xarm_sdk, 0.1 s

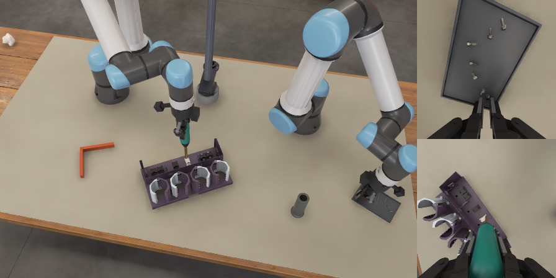R 355 -12 967, -1 0 -100, -100 8 1, 36. L 387 641 790, -2 -20 -98, 99 -12 0, 10. Camera 1122 219 2011, -58 -11 -81, -19 98 0
right.set_servo_cartesian([355.5, -11.9, 966.9, 179.3, -0.1, -94.5])
right.set_gripper_position(356)
left.set_servo_cartesian([386.7, 641.0, 790.4, 180.0, 11.6, 82.8])
left.set_gripper_position(100)

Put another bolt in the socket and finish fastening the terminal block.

right.set_servo_cartesian([353.5, -12.3, 963.8, 179.5, -0.1, -94.5])
right.set_gripper_position(262)
left.set_servo_cartesian([386.7, 641.1, 790.4, 180.0, 11.6, 82.8])
